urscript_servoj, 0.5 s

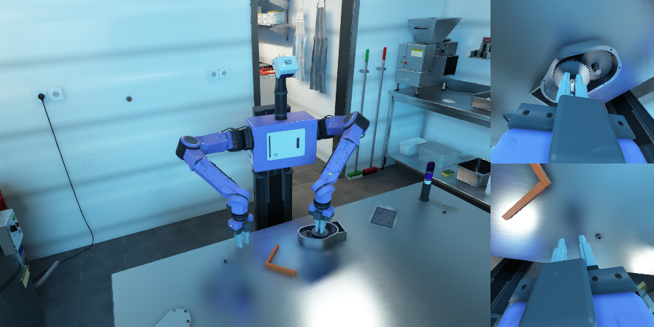R joints 116 58 46 102 -57 -79 29, 501 -319 87, 0 1 -100, 49 -87 -1, 26. L joints 116 4 43 87 -33 -64 25, 493 28 72, -6 2 -100, -75 -66 3, 11. Torso joints 709. Base. Camera 1581 -510 964, -88 18 -43, 22 97 -5
servoj([2.0311, 1.0068, 0.8010, 1.7725, -1.0021, -1.3771, 0.5047]) # right
rq_move(184) # right
servoj([2.0276, 0.0654, 0.7426, 1.5149, -0.5695, -1.1212, 0.4317]) # left
rq_move(225) # left
set_torso([0.709])
set_base([0.000, 0.000, 0.0000])

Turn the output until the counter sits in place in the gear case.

servoj([2.0323, 1.0089, 0.8002, 1.7753, -1.0037, -1.3772, 0.5059]) # right
servoj([2.0055, 0.0789, 0.7839, 1.5103, -0.6146, -1.1667, 0.3072]) # left
rq_move(255) # left
set_base([0.000, 0.000, 0.0001])
